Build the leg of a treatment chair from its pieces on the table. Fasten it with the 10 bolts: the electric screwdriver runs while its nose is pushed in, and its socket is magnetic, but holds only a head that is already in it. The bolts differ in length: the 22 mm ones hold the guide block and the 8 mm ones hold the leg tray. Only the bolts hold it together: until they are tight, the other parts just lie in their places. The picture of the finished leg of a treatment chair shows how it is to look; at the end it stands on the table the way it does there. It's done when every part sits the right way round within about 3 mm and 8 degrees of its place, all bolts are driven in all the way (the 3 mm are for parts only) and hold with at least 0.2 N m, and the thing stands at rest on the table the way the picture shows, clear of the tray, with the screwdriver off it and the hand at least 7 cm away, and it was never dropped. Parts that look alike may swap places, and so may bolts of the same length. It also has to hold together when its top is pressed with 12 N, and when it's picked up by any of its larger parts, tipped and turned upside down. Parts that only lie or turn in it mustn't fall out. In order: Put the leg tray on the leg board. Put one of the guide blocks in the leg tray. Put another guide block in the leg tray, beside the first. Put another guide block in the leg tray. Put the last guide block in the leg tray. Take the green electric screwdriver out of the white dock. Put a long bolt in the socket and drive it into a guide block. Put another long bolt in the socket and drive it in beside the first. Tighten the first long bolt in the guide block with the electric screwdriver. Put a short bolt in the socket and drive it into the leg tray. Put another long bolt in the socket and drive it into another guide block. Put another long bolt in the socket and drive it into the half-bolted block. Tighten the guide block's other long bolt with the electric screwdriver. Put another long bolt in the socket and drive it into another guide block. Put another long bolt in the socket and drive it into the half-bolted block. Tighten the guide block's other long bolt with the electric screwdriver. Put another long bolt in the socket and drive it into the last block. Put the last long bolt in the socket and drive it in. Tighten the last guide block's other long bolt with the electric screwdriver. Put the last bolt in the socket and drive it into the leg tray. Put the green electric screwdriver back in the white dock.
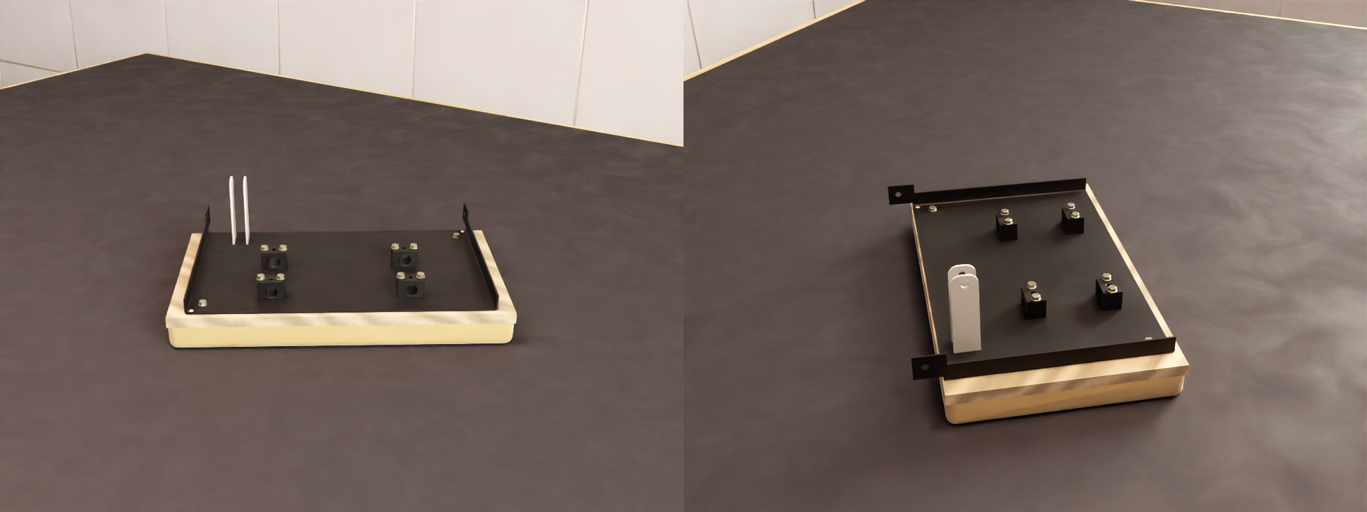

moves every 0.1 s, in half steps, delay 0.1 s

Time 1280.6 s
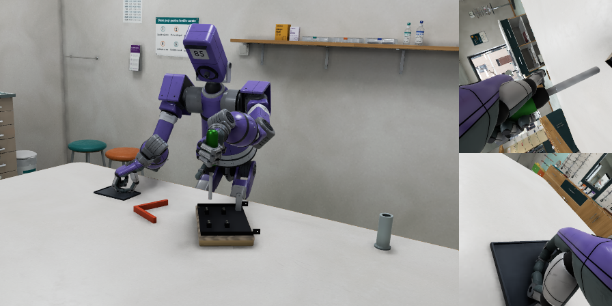C513 R405642663490599497404489473000t518541605i520554607m506544564r490542557e419626739 L498583560550534420586489550000t566405579i521469572m505472561r490475554e531579671

Rm500501498
Rr500501499
hold
Rt501504498
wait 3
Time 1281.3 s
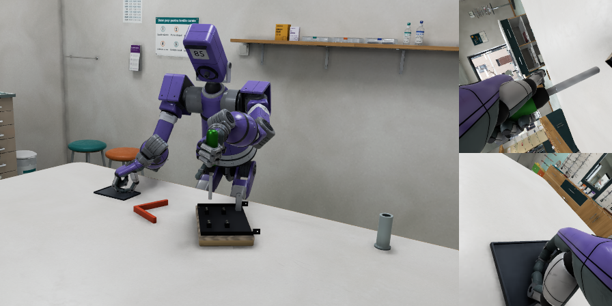C513 R405642663490599497404489473000t518541605i520554607m506545563r490543556e419626739 L498583560550534420586489550000t566405579i521469572m505472561r490475554e531579671

Rt501502499i500497499
R500502500i500498499
R500498500t501501500m500500501r500500501
R500494500t500501500i500499500
R500488500m500500502r500499502
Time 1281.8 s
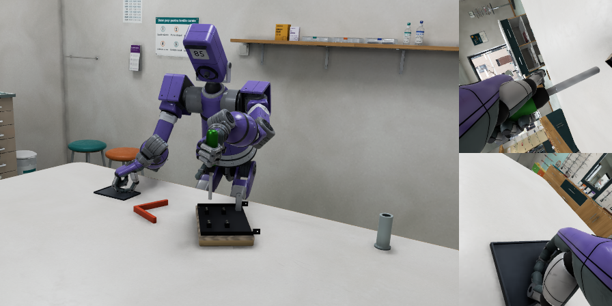C513 R405642663490599498404490473000t518541605i519554607m506545563r490543556e419626739 L498583560550534420586489550000t566405579i521469572m505472561r490475554e531579671

R498486500m500499503r500499503
R498488500m500499503
Rm500500503
Rm500500502r500499501
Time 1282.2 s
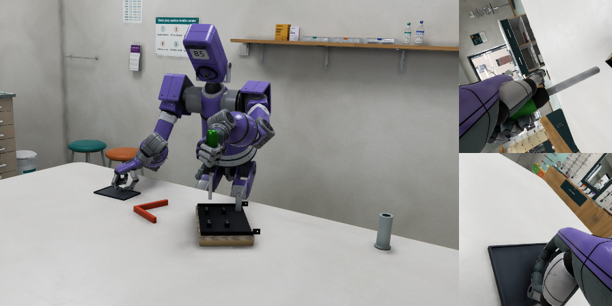C513 R405639663490599497404490473000t518541605i519554607m506544566r490542559e418626738 L498583560550534420586489550000t566405579i521469572m505472561r490475554e531579671

hold
Rr500500501
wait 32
R502496500 L501498504501500504500
R502486500500496500500 L506498511504502510500
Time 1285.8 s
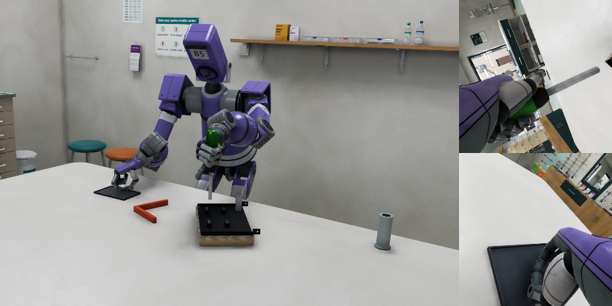C513 R405639663490599497404490473000t518541605i519554607m506544568r490541561e418625738 L498583560550534420586489550000t566405579i521469572m505472561r490475554e531579671

R506472499502486500500 L511498529506506521500
R512456498504468499500 L517498552508510535500
R517448495506452499500 L516498572512512547500
R525450494508438497500 L514500583515512550500
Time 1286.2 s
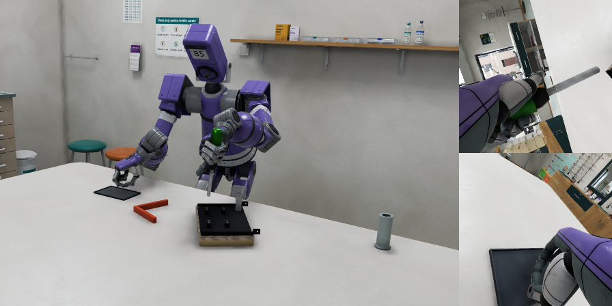C513 R407633663491600498409491459000t518541605i519554607m506544568r490541561e415624737 L499583567539545420589503545000t566405579i521469572m505472561r490475554e543586674

R530458495510430498500 L509506588517514552500
R534466494510428498500e466486504 L503512589519514552500
R533470492508428501500 L497518588519512550500
R535474490508426501500 L489526589521512549500
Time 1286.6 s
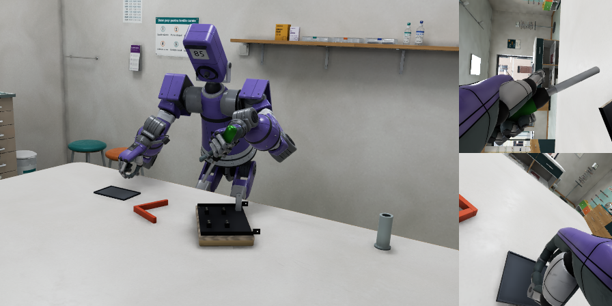C513 R413625661492600500439495421000t518541605i519554607m506544568r490541561e409621738 L500586585512563424587530539000t566405579i521469572m505472561r490475554e558596683

R535480490509426503500 L483534590520514547500
R536484488509426503500 L481542590522514547500
R535486490509426505500 L477550589522512543500
R535488490507426505500 L467560583521510539500
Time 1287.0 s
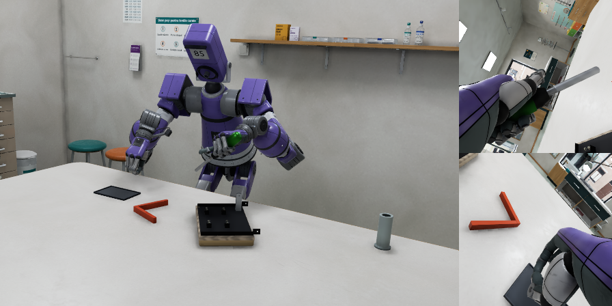C513 R420621659489599501487500401000t518541605i519554607m506544568r490541561e404617736 L496593604483573433577552537000t566405579i521469572m505472561r490475554e566607694

R537488490505426507500 L464566573518510533500
R537492490505428507500 L467562556512506524500
R539492489503426508500 L473552541508504513500
R539494489503426508500 L481534521505502505500
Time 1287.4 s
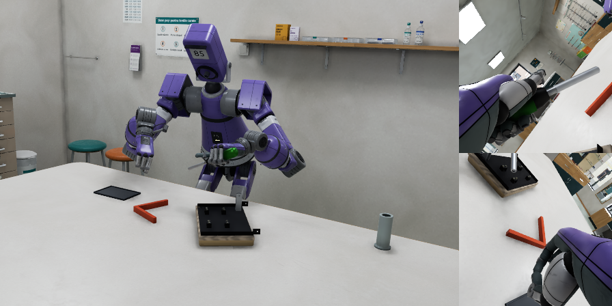C513 R428618657483598498539505408000t518541605i519554607m506544568r490541561e402613733 L489606618465574442567563539000t566405579i521469572m505472561r490475554e567617705

R537494490501428508500 L489518508
R537496490501428508500 L496508503
R537496490499428508500
R539498489497426509500
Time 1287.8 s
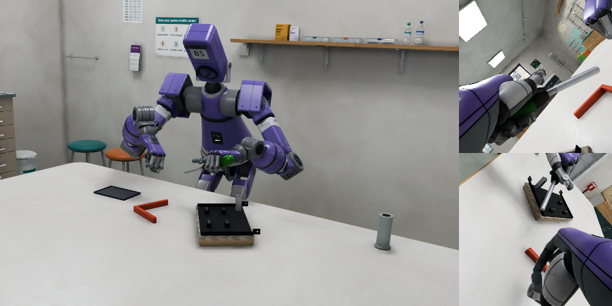C513 R435617654480597490579510439000t518541605i519554607m506544568r490541561e402607727 L487610620464574443567563540000t566405579i521469572m505472561r490475554e566618706

R538498487495426507500
R538500487495426507500
R538498487495426507500
R538500487493426507500e512460465
